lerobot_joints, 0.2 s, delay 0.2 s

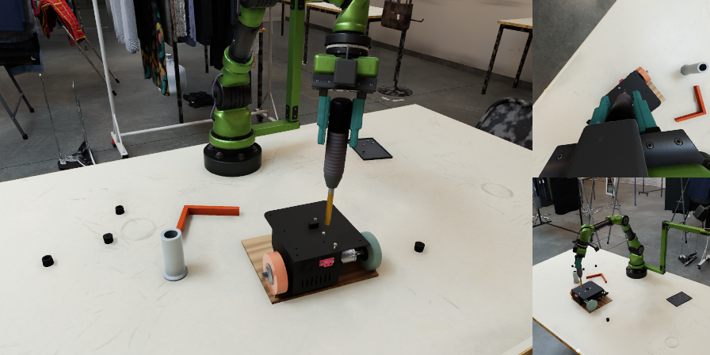R joints 1 26 1 66 -39 86 15, 529 -47 299, 27 -22 -94, -61 -79 1, 38. Camera 999 -427 557, -77 42 -49, 47 88 2
{"j1.pos": 0.5, "j2.pos": 25.5, "j3.pos": 0.9, "j4.pos": 66.0, "j5.pos": -38.7, "j6.pos": 86.2, "j7.pos": 14.8, "grip.pos": 41}

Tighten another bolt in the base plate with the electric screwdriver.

{"j1.pos": 0.6, "j2.pos": 29.1, "j3.pos": 1.0, "j4.pos": 62.9, "j5.pos": -38.1, "j6.pos": 85.3, "j7.pos": 15.4, "grip.pos": 30}
